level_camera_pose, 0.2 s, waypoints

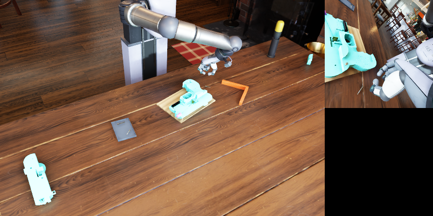R 217 802 1136, 0 100 0, -95 0 32, 4, tips 15 28 90, 15 51 91, 6 36 62, -8 34 55. Base. Camera 884, 1 67 74, 100 -1 0
R554701534500600500405500532004t500500500i500500500m500500500r500500500 B500500500

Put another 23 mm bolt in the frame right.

R553700535500600500401500513004i500499500r500499499
